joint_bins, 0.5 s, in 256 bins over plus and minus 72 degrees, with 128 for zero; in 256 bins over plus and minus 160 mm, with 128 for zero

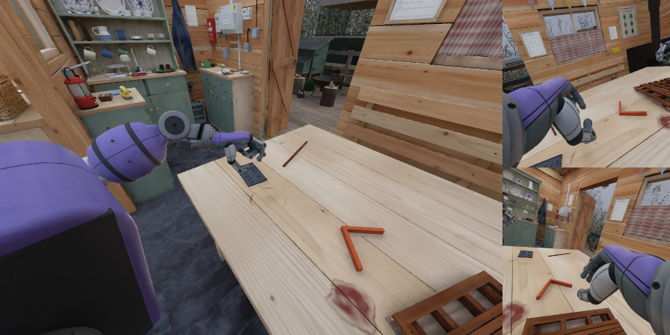R joints 121 94 -99 116 137 -27 -34, 471 -273 231, 20 52 -83, 82 37 43, 22, tips 15 28 124, 23 65 125, 7 65 125, -10 40 66. L joints 18 67 21 117 107 -48 -14, 468 273 232, 20 -52 -83, -82 38 -43, 13, tips 18 -27 107, 17 -66 108, 7 -44 74, -10 -41 66. Torso joints 385. Base. Head 38 38. Camera 169 53 516, 62 49 -62, 62 -79 0

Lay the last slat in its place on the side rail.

128 128 128 128 128 128 128 57 128 128 128 128 128 128 128 128 128 128 128 128 128 128 128 128 128 128 128 35 128 128 128 128 128 128 128 128 128 128 128 128 128 139 196 109 128 128
